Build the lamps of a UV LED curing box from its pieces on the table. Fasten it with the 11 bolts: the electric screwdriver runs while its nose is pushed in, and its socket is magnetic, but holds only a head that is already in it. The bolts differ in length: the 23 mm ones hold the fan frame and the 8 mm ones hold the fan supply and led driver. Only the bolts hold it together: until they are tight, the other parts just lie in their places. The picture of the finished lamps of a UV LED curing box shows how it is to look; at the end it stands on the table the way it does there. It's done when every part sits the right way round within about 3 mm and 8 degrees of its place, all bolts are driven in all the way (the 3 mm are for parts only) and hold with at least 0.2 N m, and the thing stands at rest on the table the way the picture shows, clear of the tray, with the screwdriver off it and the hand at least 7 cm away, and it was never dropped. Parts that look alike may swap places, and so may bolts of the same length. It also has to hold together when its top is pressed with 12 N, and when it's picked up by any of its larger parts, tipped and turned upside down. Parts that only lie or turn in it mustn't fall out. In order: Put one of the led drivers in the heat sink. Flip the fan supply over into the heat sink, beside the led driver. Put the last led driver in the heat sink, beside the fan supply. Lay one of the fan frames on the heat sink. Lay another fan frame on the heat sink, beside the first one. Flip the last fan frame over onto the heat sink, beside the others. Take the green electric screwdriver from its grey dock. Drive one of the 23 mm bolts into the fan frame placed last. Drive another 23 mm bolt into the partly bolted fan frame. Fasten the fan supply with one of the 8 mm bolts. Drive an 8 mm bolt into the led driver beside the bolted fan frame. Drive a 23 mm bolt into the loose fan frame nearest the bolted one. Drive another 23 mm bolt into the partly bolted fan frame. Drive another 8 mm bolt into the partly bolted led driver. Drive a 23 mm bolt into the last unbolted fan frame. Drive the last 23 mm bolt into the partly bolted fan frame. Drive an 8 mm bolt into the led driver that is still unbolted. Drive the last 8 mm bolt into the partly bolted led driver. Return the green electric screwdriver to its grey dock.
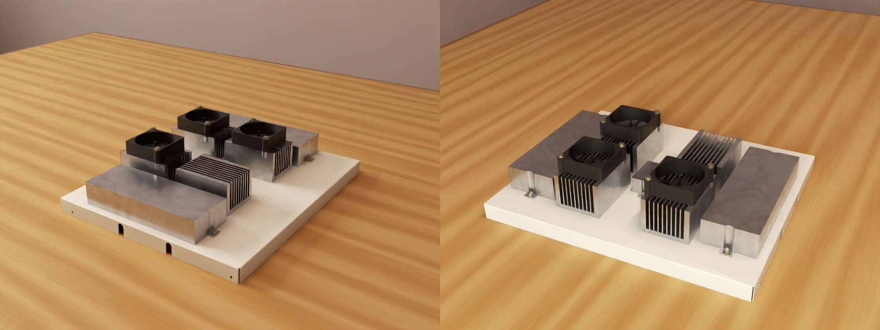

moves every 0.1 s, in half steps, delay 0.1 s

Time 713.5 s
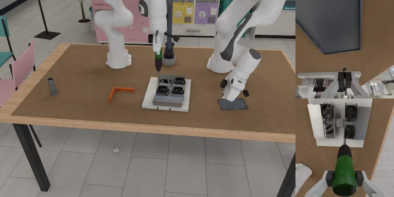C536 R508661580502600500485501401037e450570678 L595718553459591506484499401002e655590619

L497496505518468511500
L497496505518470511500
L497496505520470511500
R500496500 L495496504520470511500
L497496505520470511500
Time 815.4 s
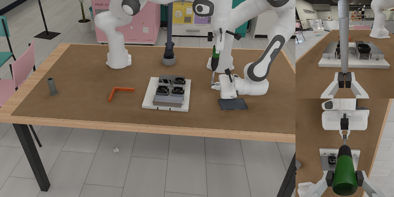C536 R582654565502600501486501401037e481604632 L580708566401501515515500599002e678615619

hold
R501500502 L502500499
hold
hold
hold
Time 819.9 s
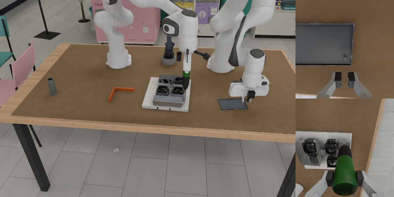C536 R543673552502600500485500401037e457590632 L625723547500600499600500501011e635583617

L501506502
hold
hold
hold
hold
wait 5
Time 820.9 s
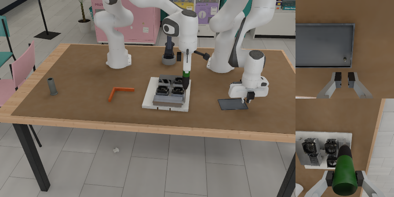C536 R543673552502600500485500401037e457590632 L625724547500600499600500501011e636584615

hold
hold
hold
hold
hold
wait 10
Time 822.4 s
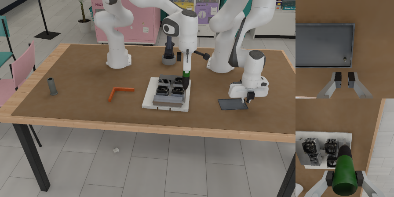C536 R543673552502600500485500401037e457590632 L625724547500600499600500501011e636584615

hold
hold
hold
hold
hold
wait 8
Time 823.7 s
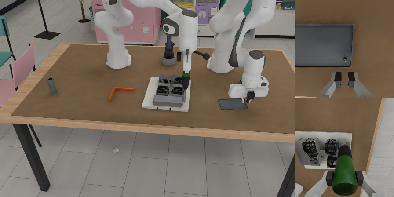C536 R543673552502600500485500401037e457590632 L625724547500600499600500501011e636584615

hold
hold
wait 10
R498498501 L501504502499500496500
R494500502 L499508504500500492500
R490502501 L500514508500500487500
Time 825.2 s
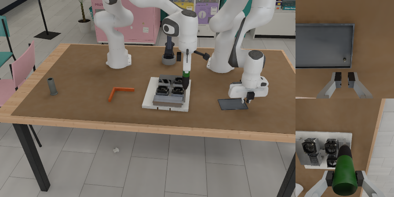C536 R542673552502600500485500401037e457590632 L625725547502600499600498502011e635584615

R488504502 L501520510501502483500
R490504501 L500524508502502485500
R496502501 L499522504501500489500e492512480
L501518502500500494500
L501512502
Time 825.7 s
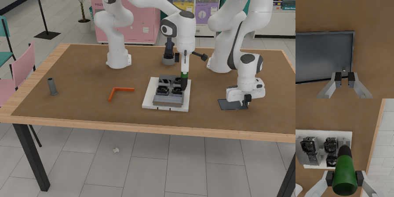C536 R540674552502600500485500401037e456589633 L625730549514599500599486501011e631586611

hold
L500504500
L498502501
hold
L497498499
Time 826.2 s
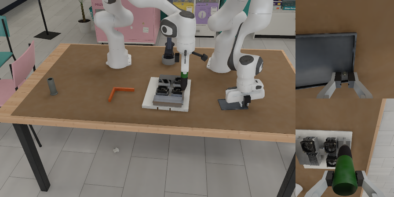C536 R540675552502600500485500401037e456589633 L625732549514599500599486501011e630587609

L497500499
L496500499
hold
L496500499
hold
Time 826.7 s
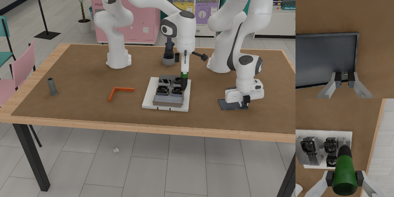C536 R540675552502600500485500401037e456589633 L624732549514599500599486501011e630587609

L498500501499500503500
L500500500499500504500
L500500500500500508500
L500502500500500513500
L500502500500500515500
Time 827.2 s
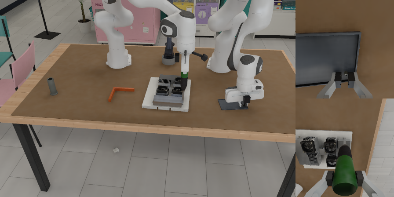C536 R540675552502600500485500401037e456589633 L624732549510600499600490500011e631587609

L500502500500500515500
L500500500499500511500
L501500502500500506500
L500500500
hold
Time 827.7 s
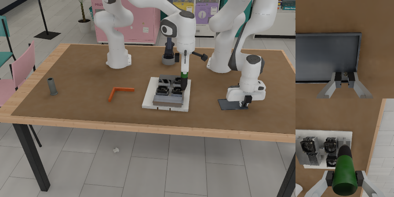C536 R540675552502600500485500401037e456589633 L624732549500600499600500500011e637588610

hold
L500500500500500500496
hold
hold
L500500500500500500497
hold
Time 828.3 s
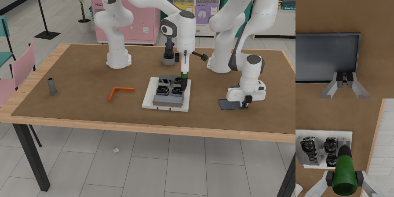C536 R540675552502600500485500401037e456589633 L624732549500600499600500500006e637588610

hold
L500500500500500500507
hold
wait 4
L498498501
L495498504
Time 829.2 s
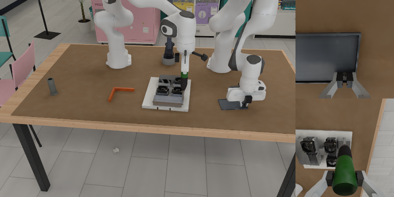C536 R540675552502600500485500401037e456589633 L624732549500600499600500500006e637588610

L494498506
L494500508
L496500508
L496502508
L497502503500500500514
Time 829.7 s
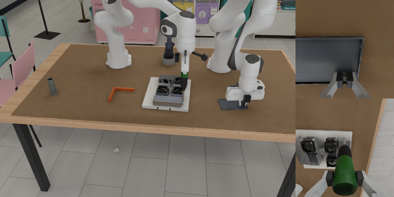C536 R540675552502600500485500401037e456589633 L623732551500600500600500500006e636588611

L498500501500500500504
hold
hold
hold
hold
